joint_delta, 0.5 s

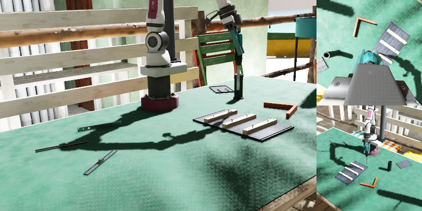R joints -25 -2 123 -8 46 -18, 318 162 247, 29 18 -94, 49 -87 -1, 27. Camera 1165 -851 396, -78 56 -26, 60 80 -5

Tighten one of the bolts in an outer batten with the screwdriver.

R610531573499374603473
